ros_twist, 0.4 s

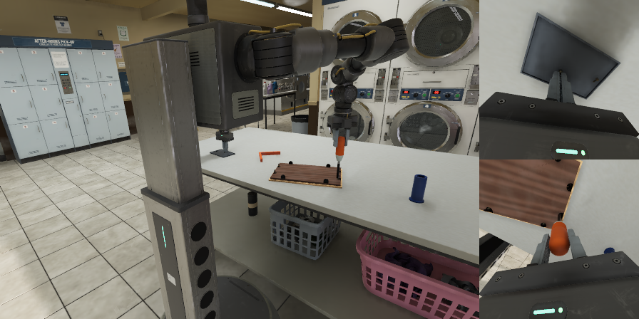R 549 -273 180, 0 1 -100, 77 -64 0, 34. L 590 468 15, 0 -1 -100, -8 100 -1, 2. Base. Camera -520 -654 492, 70 63 -32, 66 -75 -5

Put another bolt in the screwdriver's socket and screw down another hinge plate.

right_twist: {linear: {x: 0.002, y: 0.001, z: -0.017}, angular: {x: 0.00, y: 0.00, z: 0.00}}
right_gripper: {position: 0.024}
left_twist: {linear: {x: 0.001, y: -0.011, z: 0.058}, angular: {x: -0.01, y: 0.00, z: -0.08}}
left_gripper: {position: 0.000}
cmd_vel: {linear: {x: 0.000, y: 0.000}, angular: {z: 0.000}}
